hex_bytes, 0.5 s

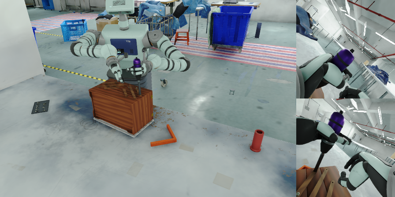R -143 484 1026, 37 88 -29, 1 -32 -95, 4, tips 15 27 90, 15 52 92, 5 36 62. L -111 406 1002, -92 -5 -39, -39 2 92, 0, tips 10 -33 99, 16 -30 100, 5 -36 69. Base. Camera 750, -2 49 87, 100 4 0

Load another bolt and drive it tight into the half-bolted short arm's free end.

800800800800800800F3C8008008008008008008008008007F57FE801800800800FFF800800800800800800800800800800800800
